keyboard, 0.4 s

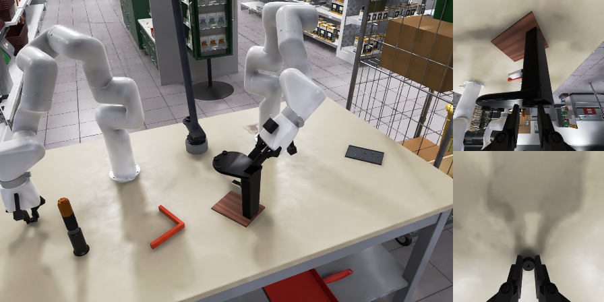R -701 826 869, 0 100 0, -93 0 -36, 18. L 85 627 911, -66 71 -25, 36 0 -93, 27. Camera 856, -1 55 83, 100 3 0

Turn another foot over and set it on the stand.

R> d21 r34 w5 i1 l3 x6 L> d1 r30 w2 k2 j5
